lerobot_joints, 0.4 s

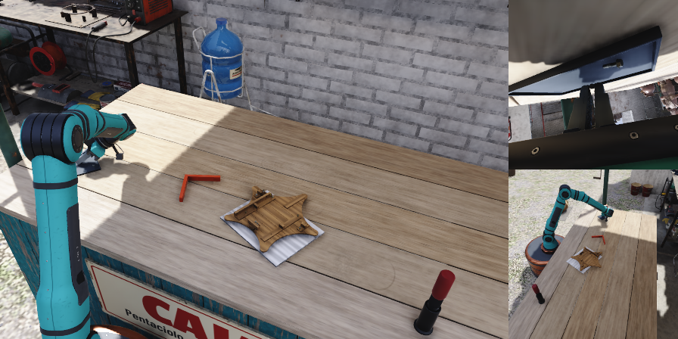R joints -25 21 102 54 79 -123, 635 458 782, -47 67 -58, -82 -57 0, 6. Base. Camera -267 -667 1732, 73 32 -61, 41 -91 2
{"j1.pos": -24.6, "j2.pos": 21.3, "j3.pos": 101.7, "j4.pos": 54.5, "j5.pos": 78.6, "j6.pos": -123.2, "grip.pos": 6, "forward.pos": 0.0, "left.pos": 0.0, "turn_left.pos": 0.0}

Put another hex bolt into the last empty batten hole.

{"j1.pos": -20.6, "j2.pos": 16.0, "j3.pos": 105.2, "j4.pos": 46.5, "j5.pos": 76.6, "j6.pos": -120.5, "grip.pos": 0, "forward.pos": 0.0, "left.pos": 0.0, "turn_left.pos": 0.0}
